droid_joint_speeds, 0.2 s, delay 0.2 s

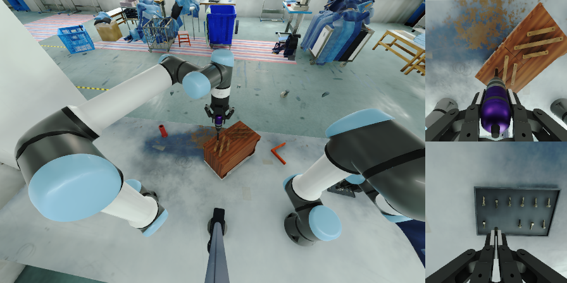R joints -70 -6 145 138 90 115, 295 -669 53, 0 1 -100, -8 -100 -1, 2. L joints 31 0 87 86 90 31, 411 54 370, -1 1 -100, 0 -100 -1, 36. Camera -87 11 856, 60 9 -80, 15 -99 0

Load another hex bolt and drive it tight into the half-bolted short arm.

[0.00, 0.00, 0.00, 0.00, 0.00, 0.00, 1.00, 0.00, 0.00, 0.02, 0.02, 0.00, 0.00, 0.70]
